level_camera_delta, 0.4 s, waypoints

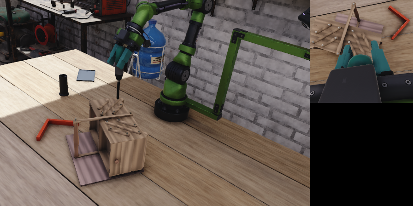R -97 389 960, -38 79 -48, -78 0 63, 37. Camera 708, 6 49 87, 99 -12 0

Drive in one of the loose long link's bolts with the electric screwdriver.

R500505500500500500490
